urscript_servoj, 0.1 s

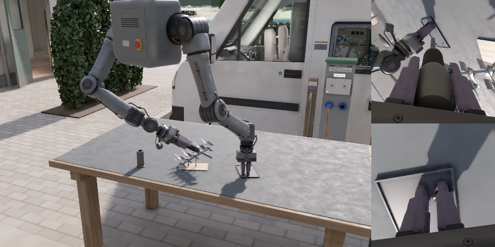R joints 2 14 -11 63 -29 -59 -16, 378 -280 15, 0 0 -100, -78 62 0, 15. L joints -36 9 -63 94 36 0 31, 126 -109 194, 70 -47 -54, 8 80 -59, 37. Torso joints 665. Base. Camera -932 -1284 820, 63 71 -31, 74 -67 -1
servoj([0.0391, 0.2451, -0.1843, 1.0925, -0.4988, -1.0277, -0.2876]) # right
rq_move(214) # right
servoj([-0.6360, 0.1611, -1.1044, 1.6465, 0.6217, -0.0064, 0.5388]) # left
rq_move(154) # left
set_torso([0.665])
set_base([0.000, 0.000, 0.0000])

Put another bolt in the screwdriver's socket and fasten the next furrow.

servoj([0.0345, 0.2453, -0.1780, 1.1103, -0.5080, -1.0433, -0.2821]) # right
servoj([-0.6362, 0.1620, -1.1050, 1.6474, 0.6216, -0.0032, 0.5390]) # left
rq_move(255) # left
set_base([0.000, 0.000, -0.0001])
